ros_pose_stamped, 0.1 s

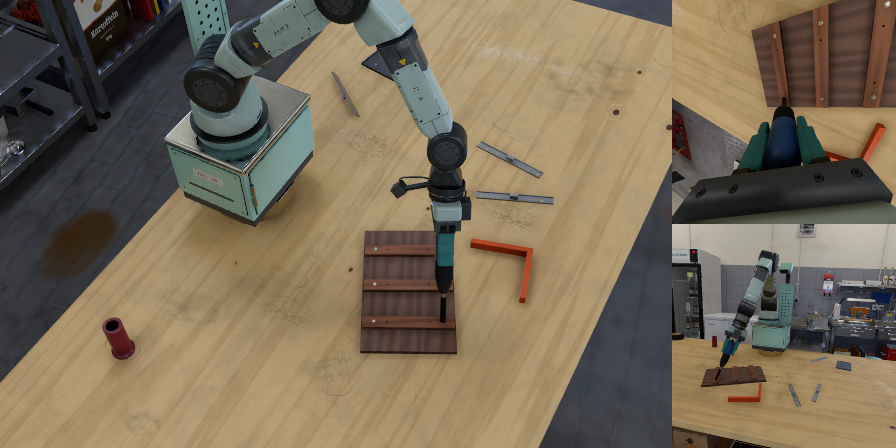R 519 -76 166, 18 -34 -92, -47 80 -38, 36. Camera 917 -1001 1465, -37 53 -77, 86 51 -6
pose: {position: {x: 0.5187, y: -0.0763, z: 0.1659}, orientation: {x: -0.255, y: 0.947, z: -0.189, w: 0.042}}
gripper: {position: 0.0359}

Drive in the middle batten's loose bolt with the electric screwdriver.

pose: {position: {x: 0.5154, y: -0.0717, z: 0.1682}, orientation: {x: -0.255, y: 0.945, z: -0.199, w: 0.047}}
gripper: {position: 0.0259}
